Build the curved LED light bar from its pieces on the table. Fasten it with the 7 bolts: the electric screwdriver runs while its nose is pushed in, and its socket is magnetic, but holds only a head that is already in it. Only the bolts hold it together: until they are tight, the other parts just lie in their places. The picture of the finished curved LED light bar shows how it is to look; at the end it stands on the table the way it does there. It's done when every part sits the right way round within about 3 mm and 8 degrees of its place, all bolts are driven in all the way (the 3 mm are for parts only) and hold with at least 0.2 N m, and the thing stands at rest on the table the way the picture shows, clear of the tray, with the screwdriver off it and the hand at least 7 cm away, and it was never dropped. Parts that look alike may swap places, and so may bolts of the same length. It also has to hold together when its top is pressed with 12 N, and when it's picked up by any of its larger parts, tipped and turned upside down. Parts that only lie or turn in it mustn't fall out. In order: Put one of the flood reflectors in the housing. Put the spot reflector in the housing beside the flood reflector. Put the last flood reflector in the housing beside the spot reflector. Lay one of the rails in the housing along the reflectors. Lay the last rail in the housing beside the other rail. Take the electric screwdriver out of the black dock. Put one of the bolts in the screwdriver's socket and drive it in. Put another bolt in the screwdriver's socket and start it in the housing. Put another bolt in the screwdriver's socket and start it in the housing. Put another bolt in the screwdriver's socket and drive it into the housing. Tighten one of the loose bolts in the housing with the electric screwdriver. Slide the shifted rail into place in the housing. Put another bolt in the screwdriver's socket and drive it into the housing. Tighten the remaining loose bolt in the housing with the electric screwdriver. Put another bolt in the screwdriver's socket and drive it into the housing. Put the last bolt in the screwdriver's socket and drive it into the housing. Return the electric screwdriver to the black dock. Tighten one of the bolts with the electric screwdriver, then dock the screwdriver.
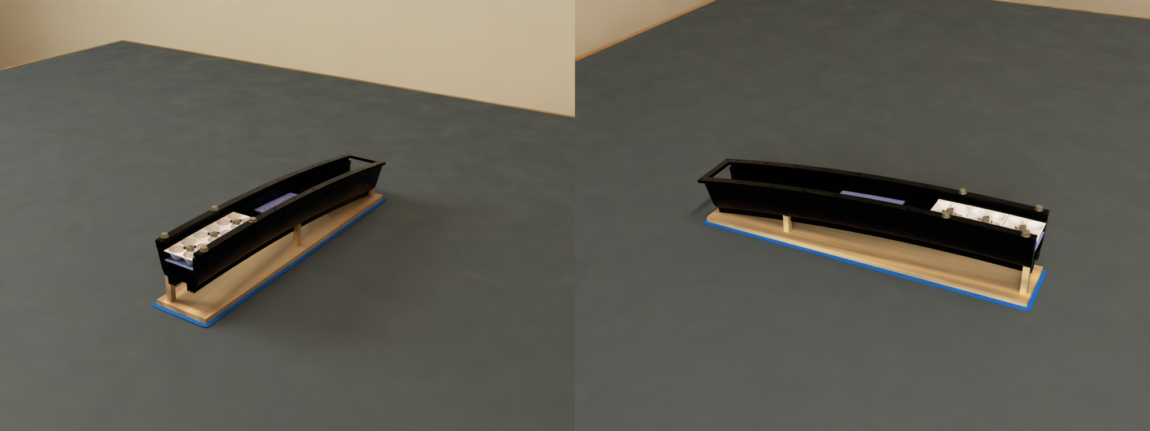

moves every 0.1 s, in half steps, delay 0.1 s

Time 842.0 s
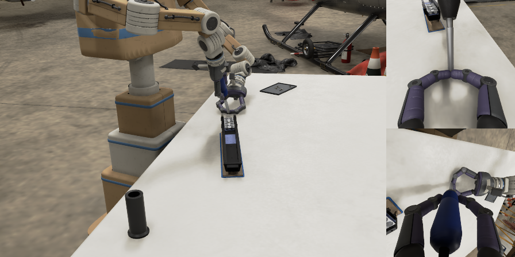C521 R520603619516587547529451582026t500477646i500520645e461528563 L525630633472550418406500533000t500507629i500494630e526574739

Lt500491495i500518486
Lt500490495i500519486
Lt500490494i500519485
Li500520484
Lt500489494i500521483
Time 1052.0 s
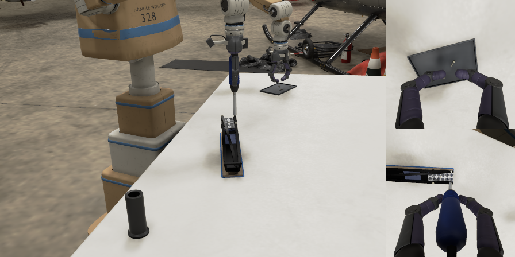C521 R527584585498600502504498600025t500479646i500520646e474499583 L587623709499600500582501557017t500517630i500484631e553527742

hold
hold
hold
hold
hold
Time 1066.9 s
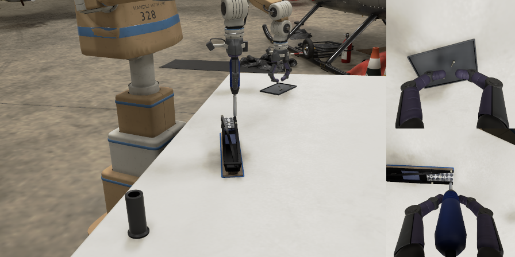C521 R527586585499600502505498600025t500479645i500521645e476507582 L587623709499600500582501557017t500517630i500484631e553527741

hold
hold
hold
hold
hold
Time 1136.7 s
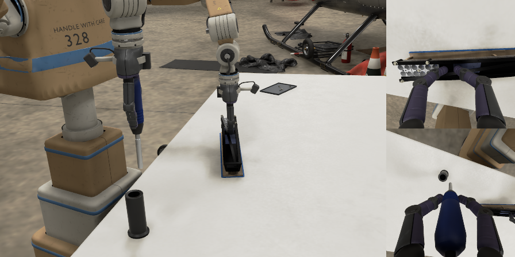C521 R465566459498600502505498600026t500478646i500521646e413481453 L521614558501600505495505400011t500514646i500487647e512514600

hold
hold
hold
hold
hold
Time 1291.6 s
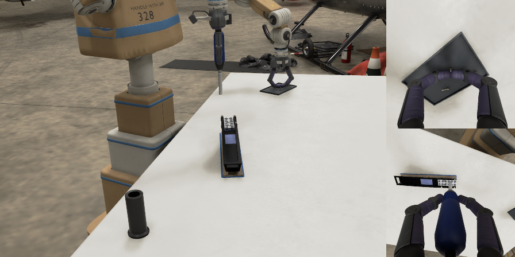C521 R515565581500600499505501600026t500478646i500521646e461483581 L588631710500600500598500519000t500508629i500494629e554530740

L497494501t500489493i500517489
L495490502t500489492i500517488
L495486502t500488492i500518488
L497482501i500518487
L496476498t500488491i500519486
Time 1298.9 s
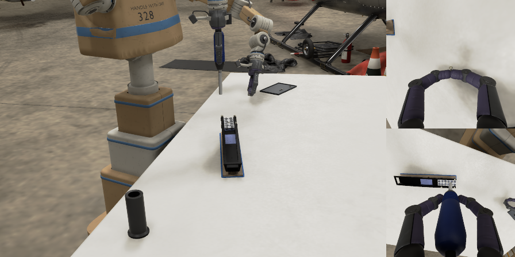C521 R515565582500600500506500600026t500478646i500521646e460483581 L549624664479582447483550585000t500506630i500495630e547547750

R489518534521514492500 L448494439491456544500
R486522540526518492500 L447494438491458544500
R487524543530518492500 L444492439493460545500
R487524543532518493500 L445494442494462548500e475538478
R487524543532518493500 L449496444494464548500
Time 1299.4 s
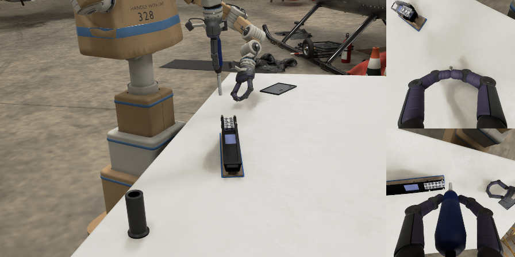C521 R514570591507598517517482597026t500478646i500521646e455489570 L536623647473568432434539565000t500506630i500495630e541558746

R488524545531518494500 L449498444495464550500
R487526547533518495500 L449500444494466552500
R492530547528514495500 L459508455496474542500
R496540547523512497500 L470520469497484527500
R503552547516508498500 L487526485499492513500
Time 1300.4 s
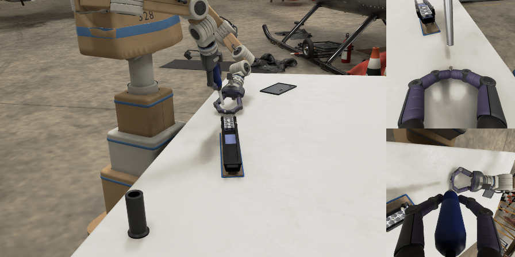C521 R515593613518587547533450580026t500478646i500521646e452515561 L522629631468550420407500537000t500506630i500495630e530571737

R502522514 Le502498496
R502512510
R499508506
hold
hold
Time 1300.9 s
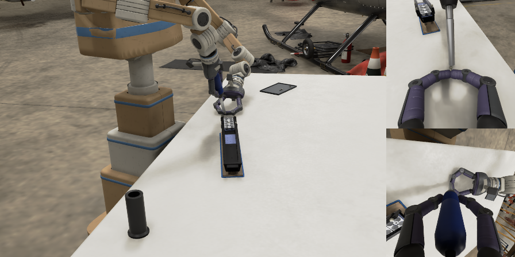C521 R516600617518587547533450580026t500478646i500521646e455519563 L522629631468550420407500537000t500506630i500495630e530571737

L497496501
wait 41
R500496500
R500498500
hold
hold
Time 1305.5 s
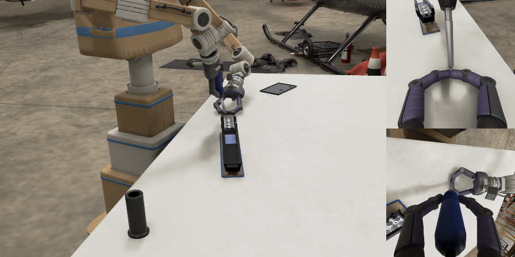C521 R516600617518587547533450580026t500478646i500521646e455519563 L522629631468550420407500537000t500506630i500495630e530571737

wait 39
R499498502
R500502504
R499506506
R499508508
R499506506
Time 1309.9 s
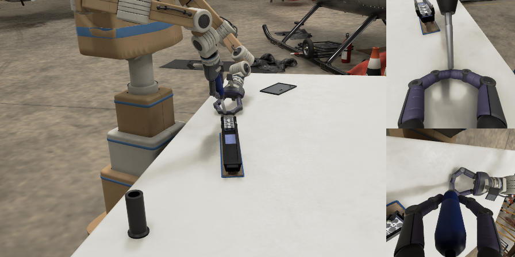C521 R516602617518587547532450580026t500478646i500521646e455520564 L522630631468550420407500537000t500506630i500495630e530571737

hold
hold
hold
Li500505498
R498504505
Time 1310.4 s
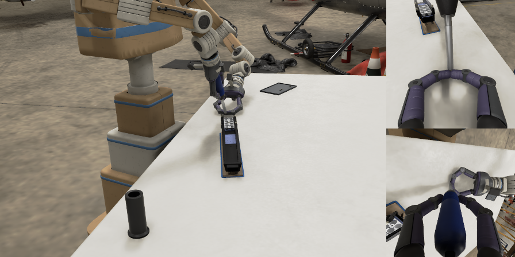C521 R517602618518586547532450580026t500478646i500521646e456521564 L522629631468550420407500537000t500506629i500495630e530571737

hold
R497502503
R497502503
R498502504 L498498499
hold
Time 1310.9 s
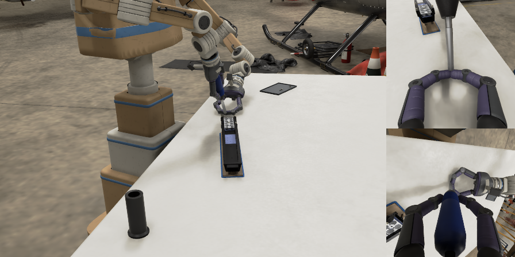C521 R517602618518587547532450580026t500478646i500521646e456521564 L522629631468550420407500537000t500506629i500495630e530571737

hold
R497502503
hold
Re495550502
hold
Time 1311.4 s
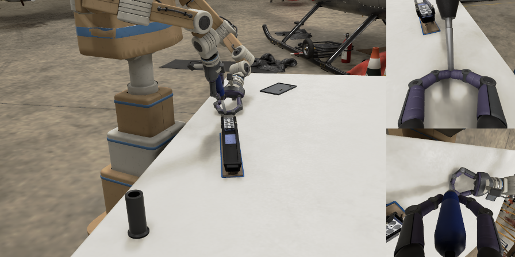C521 R517602618518587547532450580026t500478646i500521646e456521564 L522629631468550420407500537000t500507629i500495631e530571737

hold
hold
hold
hold
hold
hold
hold
hold
hold
hold
hold
Li500504498
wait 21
Lt500498499i500502499
R497500503 Lt500499500i500501500
R497498501 Lt500502500i500498500
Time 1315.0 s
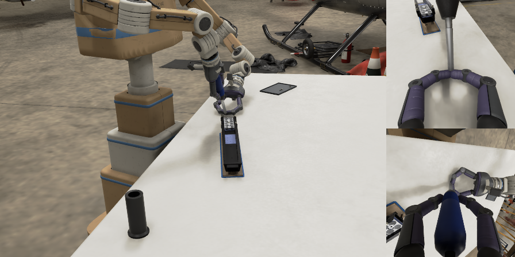C521 R517602618518586547532450580026t500478646i500521646e455527564 L522629631468550420407500537000t500507629i500495630e530572737

Lt500505500i500496500
Lt500502500i500498500
R495500502 Lt500503500i500497500
Lt500505500i500493500
hold
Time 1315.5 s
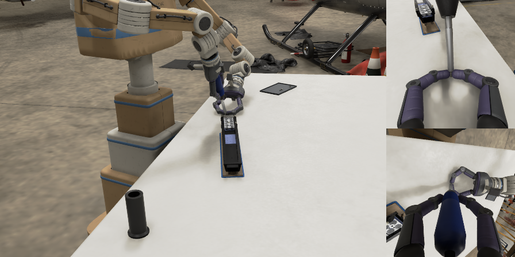C521 R516602618518586547532450580026t500478646i500521646e455527564 L522629631468550420407500537003t500511630i500491630e530572737

hold
hold
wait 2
R499496502
R498492499
R497486497
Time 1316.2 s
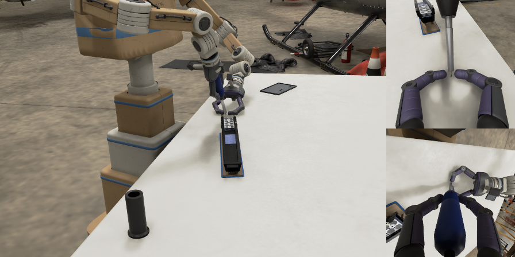C521 R516602618518586547532450580026t500478646i500521646e454527564 L522629631468550420407500537013t500515630i500485631e530572737

R493480490
R493478490
R496484494
hold
hold
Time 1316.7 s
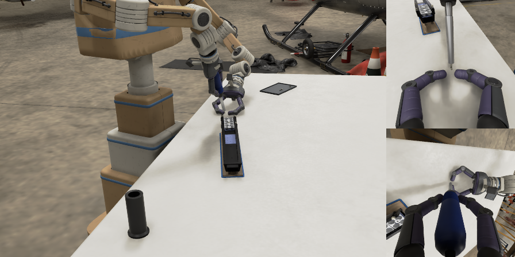C521 R516599616518587547533450580026t500478646i500521646e453525562 L522629631468550420407500537013t500515630i500485631e530572737

hold
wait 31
R497494501
R495484496
R492470488 L498496504499502497500t500501500
R487450475 L500488509499506488500
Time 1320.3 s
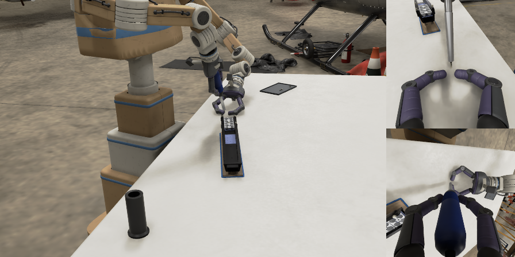C521 R515598615518587547533450580026t500478646i500521646e453524562 L522629631468550420407500537013t500515630i500485631e530572737

R485436465 L507478519497516472500i500499500
R488434455493496501500 L515466531497530453500
R493442444487492501500 L527462543496542437500
R498456437479488502500 L542472552495552428500
R501470435474484504500 L551486556496558426500
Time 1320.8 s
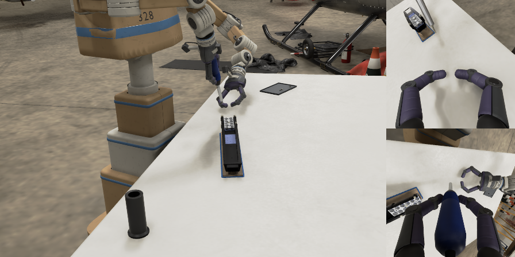C521 R513584604516589542530455584026t500478646i500521646e449515559 L526624638471560425425534557015t500516629i500484631e536566742

R504476434469482506500e532440532 L557492559498562427500e544434509
R505480432469482506500e534436537 L558492561499564429500
R506480428469482506500e533438544 L558494561502568433500
R505480426469482506500 L553496557503570435500
R505480426470482508500e537462550 L553494557504574438500
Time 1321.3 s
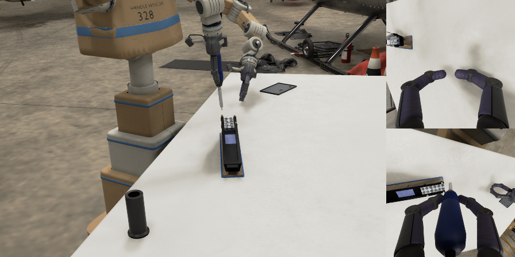C521 R514580585507598520517479596026t500478646i500521646e455500565 L541623654476576440499561579015t500516629i500484631e546550746

R505482432472482509500 L555490558505576441500
R503492444475484506500 L557492559507578446500
R500504461480488504500 L555492558508580449500
R498508479 L554490555509582451500
R498510495 L552492554512584455500
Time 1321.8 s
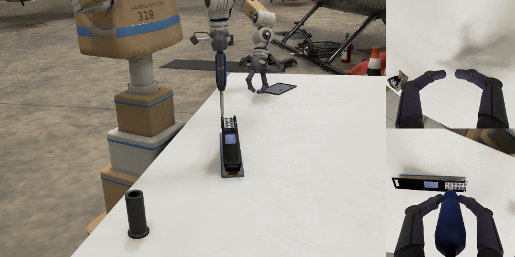C521 R516579570500600501504499600026t500478646i500521646e462494575 L557622669482589459576539552015t500516629i500484631e552537746

L554494555512586459500
L556496556513588462500
L553494557516590465500
L554492555517592468500
L553492557519590473500e506462459
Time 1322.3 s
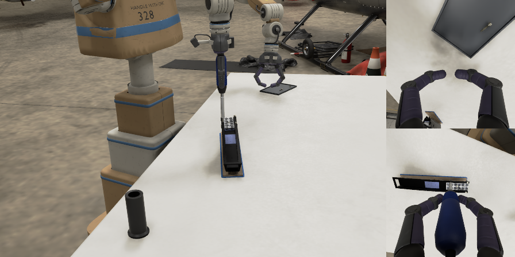C521 R516580570500600500504500600026t500478646i500521646e463495575 L572621684490597480598506482015t500516629i500484631e554527741

L554492560520592476500
L552492554522588481500
L541498545519574487500
L525508527512546492500e497510472
L508514512
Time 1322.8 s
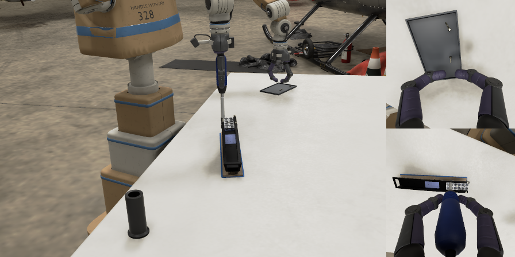C521 R516580570500600500504500600026t500478646i500521646e463495575 L585621698499600500561500421015t500516629i500484631e555519733

L498510504503504499500
hold
hold
hold
hold
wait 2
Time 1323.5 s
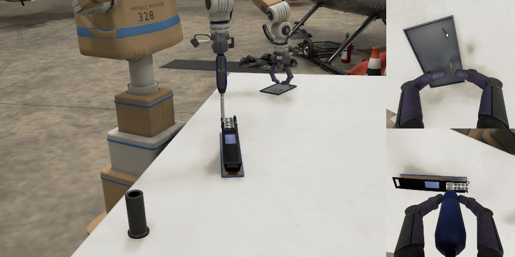C521 R516580570500600500504500600026t500478646i500521646e463496575 L586623699500600501558501419015t500516629i500484631e555521732

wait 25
R495498502
R494500504
R494500504
R494498504
hold
R495498502
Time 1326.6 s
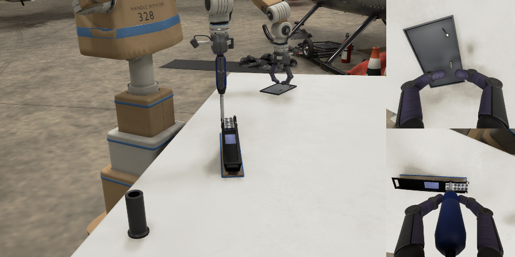C521 R516581570500600500504500600026t500478646i500521646e462496575 L586623699500600501558501419015t500516629i500484631e555521732

hold
R495500502
hold
R497500503
hold
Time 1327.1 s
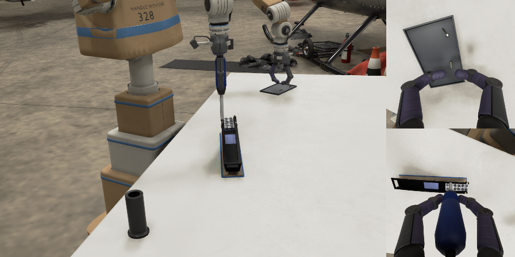C521 R515581570500600500504500600026t500478646i500521646e462496574 L586623698500600501558501419015t500516629i500484631e555521732

R496500500
R496500500
R496500500
R495496502
hold
hold
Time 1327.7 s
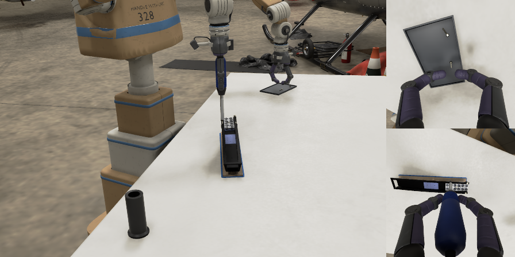C521 R515582570500600500504500600026t500478646i500521646e462496574 L586623699500600501558501419015t500516629i500484631e555521732

R497496501
hold
hold
R496496500
hold
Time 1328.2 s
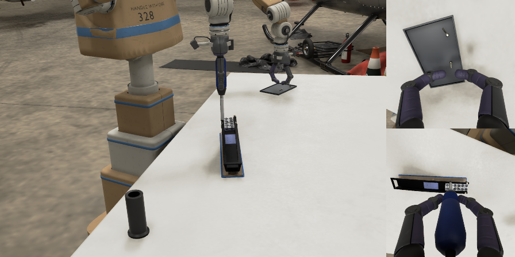C521 R516582570500600500504500600026t500478646i500521646e462496574 L586623699500600501558501419015t500516629i500484631e555521732

hold
hold
hold
hold
hold
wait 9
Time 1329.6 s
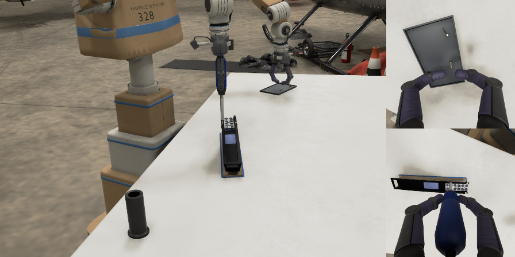C521 R516582570500600500504500600026t500478646i500521646e462496574 L586623699500600501558501419015t500516629i500484631e555521732

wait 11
R495494502
hold
R496494500
hold
hold
R496496500
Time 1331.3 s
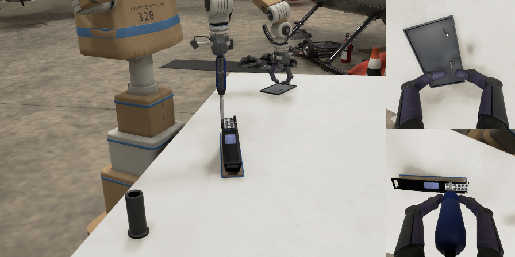C521 R515581570500600500504500600026t500478646i500521646e462496574 L586623699500600501558501419015t500516629i500484631e555521732

hold
R496498500
R496500500
R496500500
R496500500
hold
R495500502
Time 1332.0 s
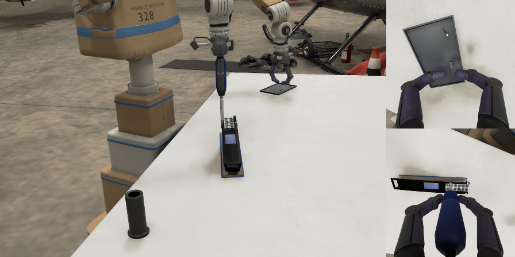C521 R515582570500600500504500600026t500478646i500521646e462497574 L586623699500600501558501419015t500516629i500484631e555521732

hold
R496500500
hold
R496500500
hold
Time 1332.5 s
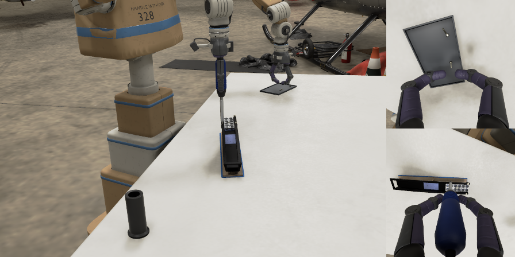C521 R515583570500600500504500600026t500478646i500521646e462497574 L586623699500600501558501419015t500516629i500484631e555521732

R495500502
hold
R497500501
hold
R496500500
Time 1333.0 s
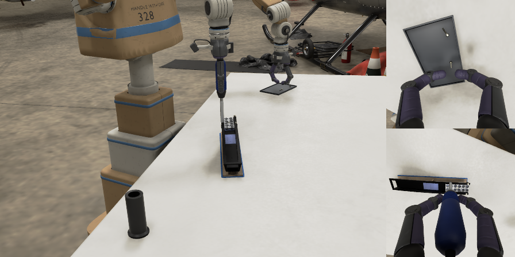C521 R515584570500600500504500600026t500478646i500521646e462498574 L586623699500600501558501419015t500516629i500484631e555521732

R496496500
hold
hold
hold
hold
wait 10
